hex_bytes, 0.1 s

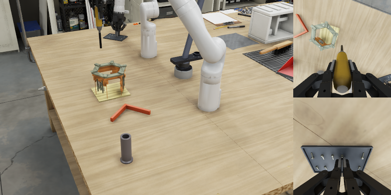R -206 797 2226, -10 97 -24, 92 -1 -39, 2. L -231 456 1548, 0 100 0, -66 -1 75, 30. Camera 827, 0 51 86, 100 0 0

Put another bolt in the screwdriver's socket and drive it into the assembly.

7CF8187877EF7F97D8FFF7FF8008068017FF859FFD
